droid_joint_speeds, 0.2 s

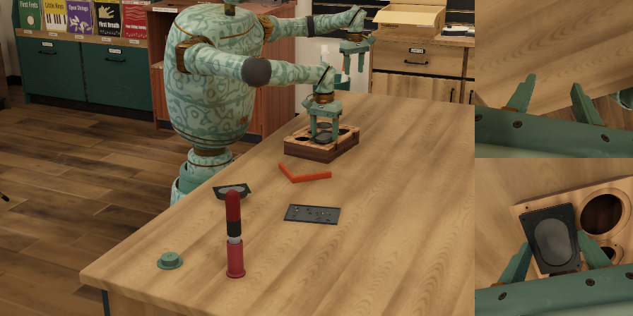R joints 105 25 -104 98 117 -89 16, 510 -79 78, 1 4 -100, -99 13 0, 68. L joints 72 75 -46 114 137 -133 50, 442 398 177, 0 0 -100, -58 -82 0, 53. Torso joints 229. Base. Camera 1280 -2056 855, -45 81 -38, 88 48 -3

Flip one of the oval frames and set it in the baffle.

[0.04, -0.15, -0.08, -0.08, 0.04, -0.11, 0.11, 0.50, -0.01, 0.00, 0.01, 0.00, -0.01, 0.01, -0.01, 0.52, 0.000, 0.000, 0.000, 0.00]
